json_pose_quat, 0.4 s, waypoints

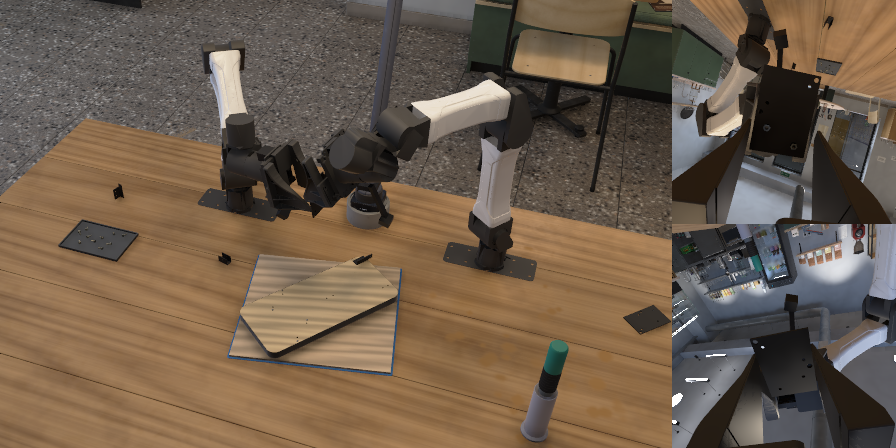R 249 -41 223, 28 95 14, -96 26 10, 51. L 258 -30 260, -28 -85 -44, 96 -27 -9, 63. Camera 1355 363 1150, -73 -24 -64, -32 95 1
{"right": {"position": [0.249, -0.041, 0.223], "rotation": [0.579, -0.368, 0.545, 0.482], "gripper": 0.051}, "left": {"position": [0.258, -0.030, 0.260], "rotation": [0.285, 0.662, 0.532, -0.444], "gripper": 0.063}}

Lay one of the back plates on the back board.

{"right": {"gripper": 0.041}, "left": {"position": [0.256, -0.031, 0.260], "rotation": [0.283, 0.664, 0.529, -0.446]}}
